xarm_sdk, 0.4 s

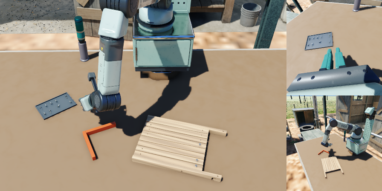R 304 -318 75, -64 -49 -59, -61 79 0, 13. Camera 1209 -91 915, -74 0 -67, 1 100 0
arm.set_servo_cartesian([303.8, -318.1, 75.0, 180.0, -53.9, -142.1])
arm.set_gripper_position(117)

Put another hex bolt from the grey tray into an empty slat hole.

arm.set_servo_cartesian([287.0, -357.6, 51.2, 180.2, -60.6, -142.2])
